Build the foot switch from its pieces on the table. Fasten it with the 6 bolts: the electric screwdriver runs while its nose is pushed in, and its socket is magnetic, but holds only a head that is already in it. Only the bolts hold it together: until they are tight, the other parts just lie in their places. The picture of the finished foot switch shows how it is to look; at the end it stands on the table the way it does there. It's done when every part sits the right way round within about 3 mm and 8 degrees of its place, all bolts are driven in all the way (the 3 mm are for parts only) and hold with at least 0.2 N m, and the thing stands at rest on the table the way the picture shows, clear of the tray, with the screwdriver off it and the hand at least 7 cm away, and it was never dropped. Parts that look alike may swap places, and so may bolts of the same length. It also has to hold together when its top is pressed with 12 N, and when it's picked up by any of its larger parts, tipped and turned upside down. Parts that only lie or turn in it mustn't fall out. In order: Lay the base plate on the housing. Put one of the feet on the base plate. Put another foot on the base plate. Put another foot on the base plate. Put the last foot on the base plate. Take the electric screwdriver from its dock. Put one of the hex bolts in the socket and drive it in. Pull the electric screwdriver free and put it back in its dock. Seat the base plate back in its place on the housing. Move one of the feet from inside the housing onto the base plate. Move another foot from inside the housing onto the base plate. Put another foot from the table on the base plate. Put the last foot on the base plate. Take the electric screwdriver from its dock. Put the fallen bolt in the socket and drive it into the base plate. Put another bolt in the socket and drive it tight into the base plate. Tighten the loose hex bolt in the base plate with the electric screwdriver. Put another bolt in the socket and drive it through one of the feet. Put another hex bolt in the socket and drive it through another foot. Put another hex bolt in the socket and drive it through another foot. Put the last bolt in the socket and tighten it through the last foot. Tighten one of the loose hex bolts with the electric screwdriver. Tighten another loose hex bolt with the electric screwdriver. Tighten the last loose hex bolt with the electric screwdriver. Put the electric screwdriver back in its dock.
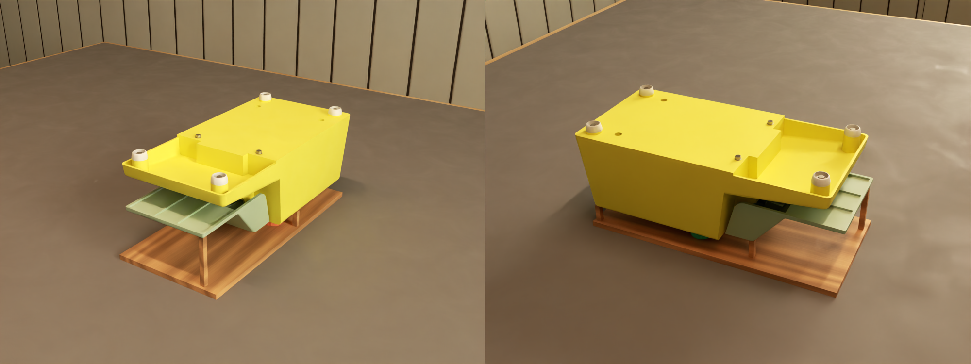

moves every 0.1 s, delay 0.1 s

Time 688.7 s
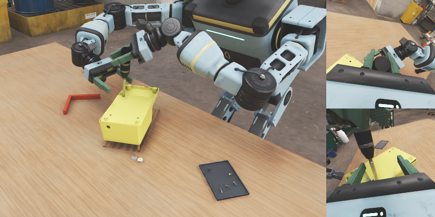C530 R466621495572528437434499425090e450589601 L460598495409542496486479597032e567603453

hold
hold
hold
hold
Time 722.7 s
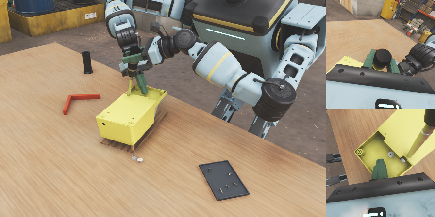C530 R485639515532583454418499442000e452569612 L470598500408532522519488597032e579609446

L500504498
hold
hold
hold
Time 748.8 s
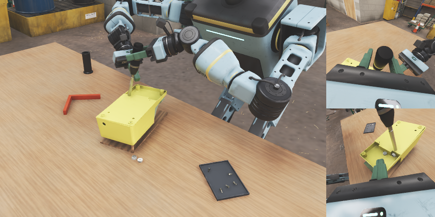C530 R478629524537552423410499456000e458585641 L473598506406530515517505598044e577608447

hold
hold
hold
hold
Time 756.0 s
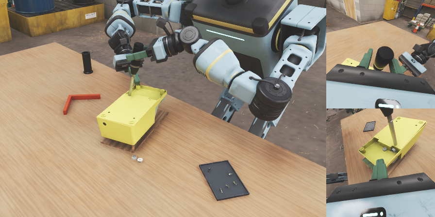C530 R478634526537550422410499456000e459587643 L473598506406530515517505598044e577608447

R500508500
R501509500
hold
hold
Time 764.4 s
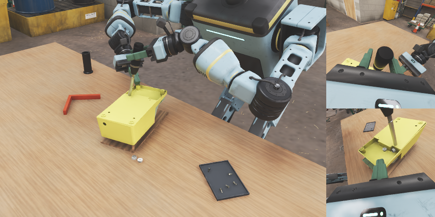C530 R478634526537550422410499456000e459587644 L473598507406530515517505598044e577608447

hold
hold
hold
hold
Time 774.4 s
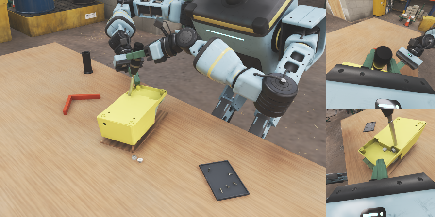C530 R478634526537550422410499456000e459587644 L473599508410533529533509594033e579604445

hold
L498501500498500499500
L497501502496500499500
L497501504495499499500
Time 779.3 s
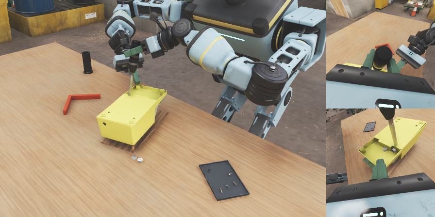C530 R478634526537549422410499456000e459588644 L471600514412542522533521592033e571596448

L494502501496499496500
L494502502496499497500
L495503503495500497500
L496502502496500498500
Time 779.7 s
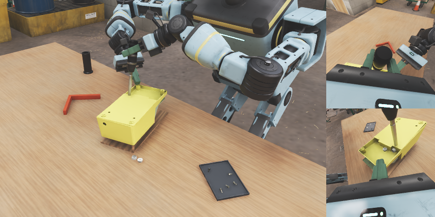C530 R478634526538549422410499456000e459588644 L469600515414547520533522592033e568593450

hold
hold
hold
hold
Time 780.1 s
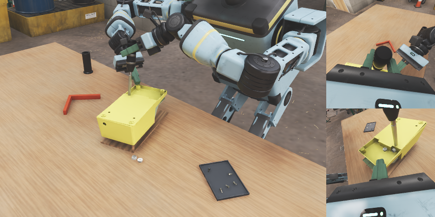C530 R478634526538549422410499456000e459588644 L468600515415549519533523591033e567592451

hold
hold
hold
hold
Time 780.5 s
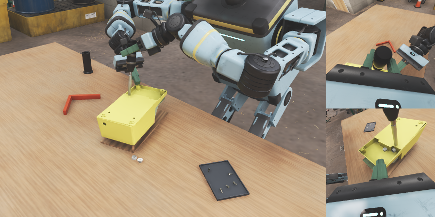C530 R478634526538549421410499456000e459588644 L468600516415549519534524591033e567592451

hold
hold
hold
hold
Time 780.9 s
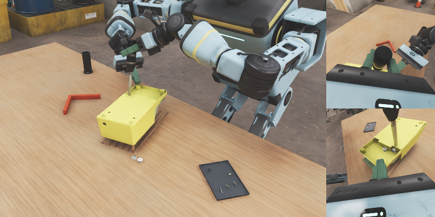C530 R478634526538549421410499456000e459588644 L468600516415549519533524591033e567592451

hold
hold
hold
hold
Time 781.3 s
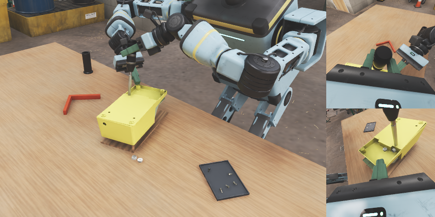C530 R478634526538549421410499456000e459588644 L468600516415549518533524591033e567592451

hold
hold
hold
hold
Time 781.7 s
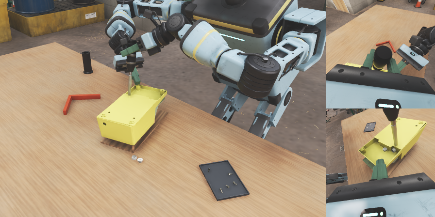C530 R478634526538549421410499456000e459588644 L468600516414548518533524591033e567592451

hold
hold
hold
hold
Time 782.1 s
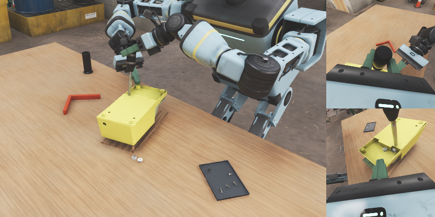C530 R478634526538549422410499456000e459588644 L468600516415549519533524591033e567592451

hold
hold
hold
hold
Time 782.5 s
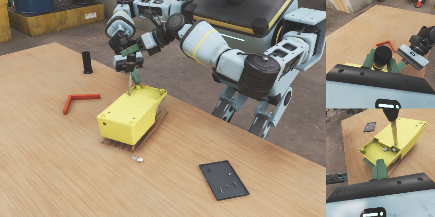C530 R478634526538549421410499456000e459588644 L468600516414548518533524591033e567592451

hold
hold
hold
hold
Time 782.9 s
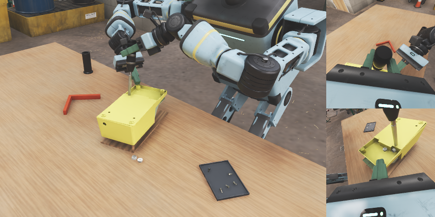C530 R478634526538549422410499456000e459588644 L468600515415549519533523591033e567592451

hold
L499501500498500500500
L497502500498500498500
L495502500498500497500
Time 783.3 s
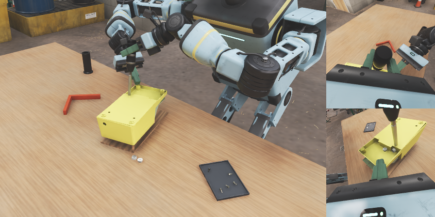C530 R478634526538549421410499456000e459588644 L468600516415549518534524591033e567592451

L493502500498499496500
L492502500498499495500
L492503500498499494500
L493503500498499495500
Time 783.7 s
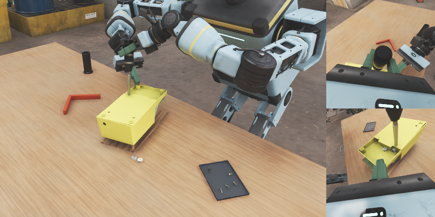C530 R478634526537549421410499457000e459588644 L466601516418554517534523591033e565589453

L493503499498499495500
L493503499498499495500
L494502499
hold
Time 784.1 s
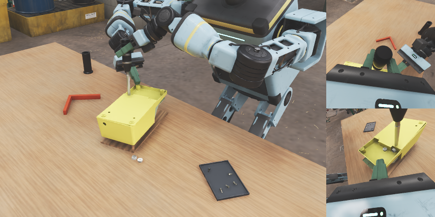C530 R478634526537549421410499457000e459588644 L464601517421560516535522591033e562587456

hold
hold
hold
hold
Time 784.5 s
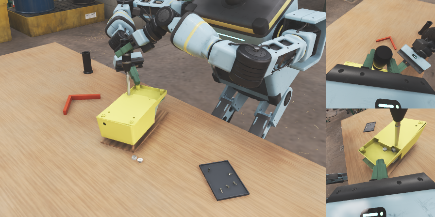C530 R478634526537549421410499457000e459588644 L464601517421560516535522591033e562587456

hold
hold
hold
hold
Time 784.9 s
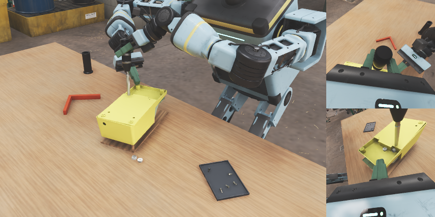C530 R478634526537549421410499457000e459588644 L464601517421559516535522591033e562587456

hold
hold
hold
hold
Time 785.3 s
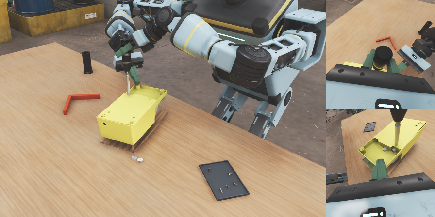C530 R478634526537549421410499457000e459588644 L464601517421559516535522591033e562587456

hold
hold
hold
hold
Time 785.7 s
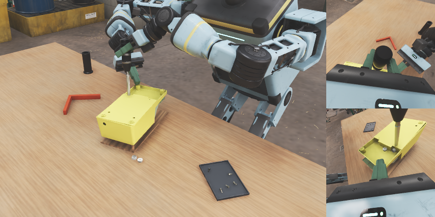C530 R478634526537549421410499457000e459588644 L464601517421560516535522591032e562587456

hold
hold
hold
hold
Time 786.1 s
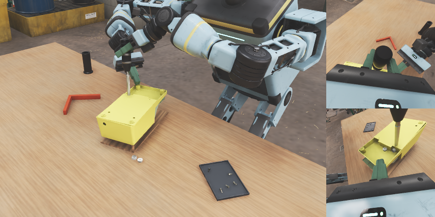C530 R478634526537549421410499457000e459588644 L464601517421559516535522591033e562587456

hold
hold
hold
hold
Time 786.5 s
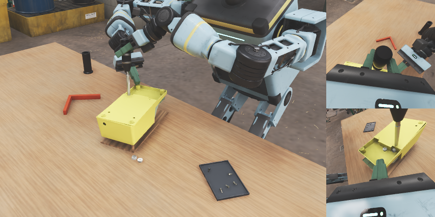C530 R478634526537549421410499457000e459588644 L464601516421559516535522591033e562587456

hold
hold
hold
hold
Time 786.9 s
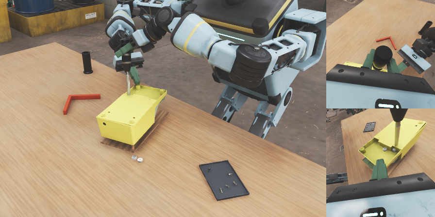C530 R478634526537549421410499457000e459588644 L464601516421559516535522591033e562587456

hold
hold
L497501498499500498500
L495501498500500497500
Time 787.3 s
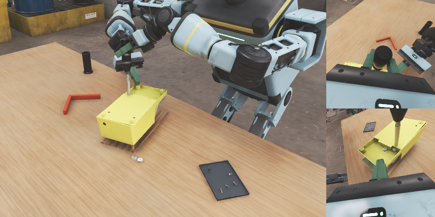C530 R478634526537549421410499457000e459588644 L464601516421560516535522591033e562587456

L493502497501499495500
L493502498500499495500
L493503498500499495500
L493502497501500495500
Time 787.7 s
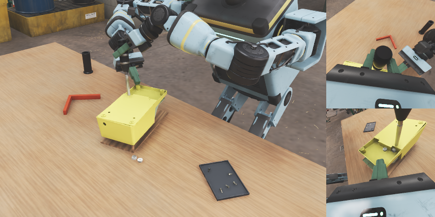C530 R478634526537549421410499456000e459588644 L461602516425564516535518592033e560586458

L493502497501500495500
L493502496501499495500
L494502496500499496500
R501511500
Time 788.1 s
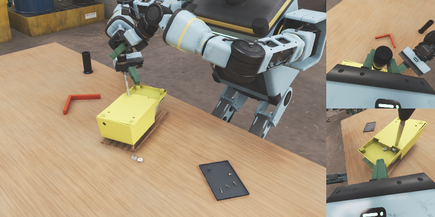C530 R478634526537549421410499457000e459588644 L459602515429568518536514592032e558585460

hold
hold
hold
hold
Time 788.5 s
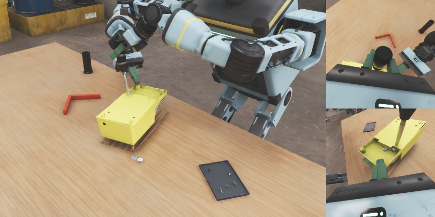C530 R478634526537549421410499457000e459588644 L459602515430569518536513592032e558584461

L497501498
hold
hold
hold
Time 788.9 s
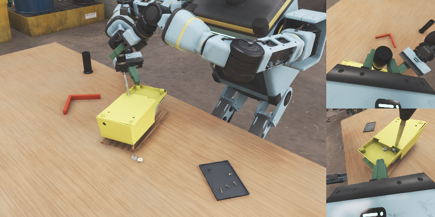C530 R478634526537549421410499457000e459588644 L459602515430569517536513592032e558584461

hold
L498501498
hold
hold
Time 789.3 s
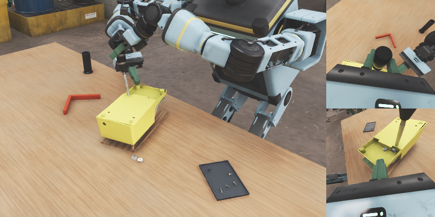C530 R478634526537549421410499457000e459588644 L459602515429569517536513592032e558584461

hold
hold
hold
hold
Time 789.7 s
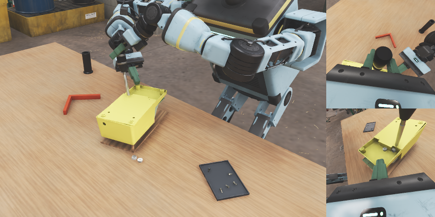C530 R478634526537549421410499457000e459588644 L459602515430569517536513592032e558584461

hold
hold
L498501498
hold
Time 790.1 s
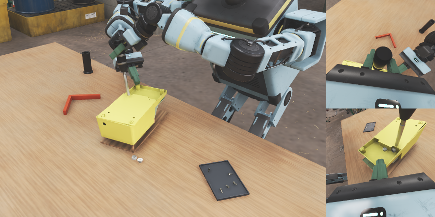C530 R478634526537549421410499457000e459588644 L459602515429569517536514592032e558584461

hold
hold
hold
hold
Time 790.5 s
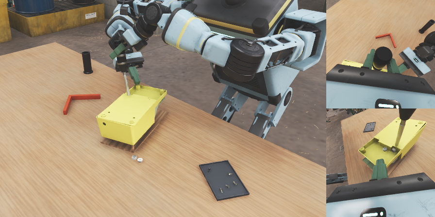C530 R478634526537549421410499457000e459588644 L459602515430569517536513592033e558584461

hold
hold
hold
hold
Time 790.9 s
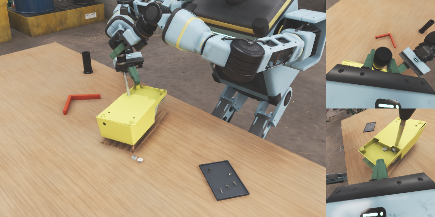C530 R478634526537549421410499457000e459588644 L459602515430569517536513592032e558584461

hold
L497502498
L496502496500500498500
L494502494502499497500
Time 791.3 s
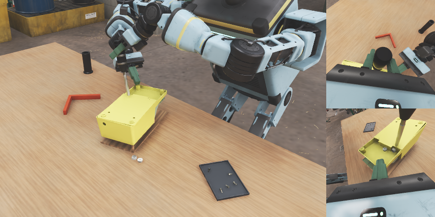C530 R478634526537549421410499457000e459588644 L459602515430569518536513592032e558584461

L494502493503499497500
R500511501 L494502494503499497500
L494502494502499497500
L494503493503499496500
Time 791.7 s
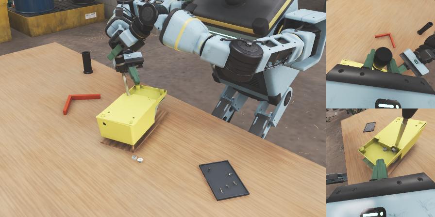C530 R478634526537549421410499457000e459588644 L457602513433571521535506593032e557585462

L494503493503500496500
L495503493502499496500
L496503493502499497500
hold
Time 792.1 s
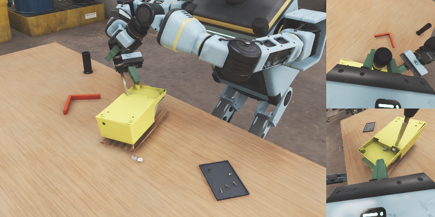C530 R477634526537549421410498457000e459588644 L456602512435572523535502594032e556585463

hold
hold
hold
hold
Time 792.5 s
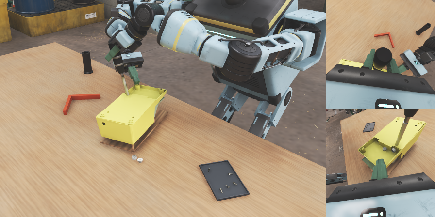C530 R477634526537549421410498457000e459588644 L456602512435572524536501593032e556585463

hold
hold
L497504495
hold
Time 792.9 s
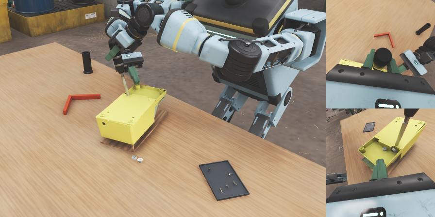C530 R477634526537549421410498457000e459588644 L456602512435572524536501593032e556585463

hold
hold
hold
hold
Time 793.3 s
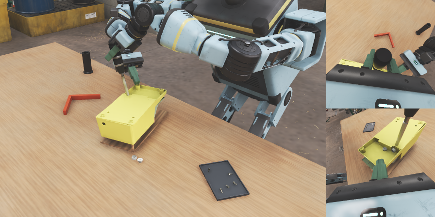C530 R477634526537549421410498457000e459588644 L456602512435573524536501593032e556585463

hold
hold
hold
hold
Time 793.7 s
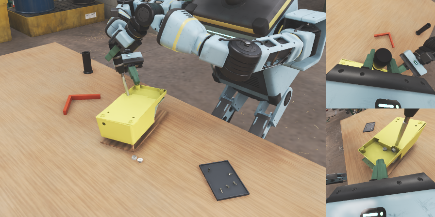C530 R478634526537549421410498457000e459588644 L456601511435572524535501594032e556585463

hold
hold
hold
hold
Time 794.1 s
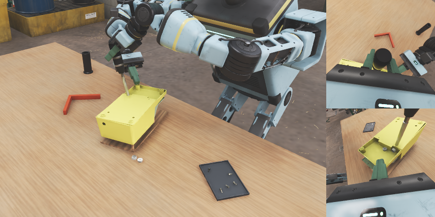C530 R478634526537549421410498457000e459588644 L456601511435573523535501594032e556585463

hold
hold
hold
hold
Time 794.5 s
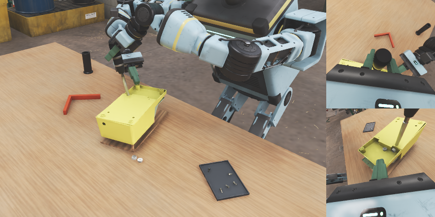C530 R478634526537549421410498457000e459588644 L456601511435573524535501594032e556585463

hold
hold
hold
hold
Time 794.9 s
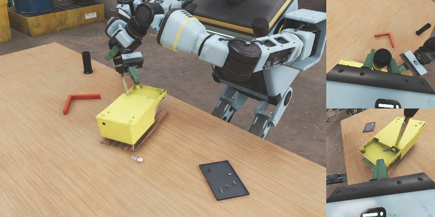C530 R478634526537549421410498457000e459588644 L456601511435573523535501594032e556585463

hold
hold
hold
hold
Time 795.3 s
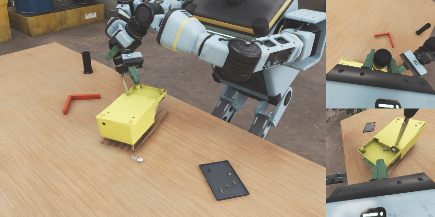C530 R478634526537549421410498457000e459588644 L456601511435573524535501594032e556585463

hold
hold
hold
hold
